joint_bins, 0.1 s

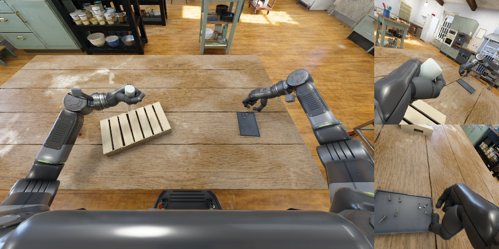R joints 49 46 -30 69 88 -83 -55, 525 -333 804, -12 6 -99, 46 89 0, 6, tips 17 31 106, 19 59 107, 7 44 73, -10 40 66, -22 39 59. L joints 20 44 -9 102 114 -58 1, 450 171 942, -21 -89 -40, -91 33 -25, 0, tips 35 -63 103, 20 -36 71, 5 -34 71, -9 -30 66, -21 -28 66. Torso joints 248. Base. Head 0 53. Camera 105 0 1322, 53 0 -85, 0 -100 0

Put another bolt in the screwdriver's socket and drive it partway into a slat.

132 124 126 118 128 123 117 0 128 130 127 128 128 128 128 128 127 128 128 128 128 128 128 128 128 128 128 128 128 128 0 128 128 128 128 128 128 128 128 128 128 128 128 128 128 128 128 128 128 128 128 128
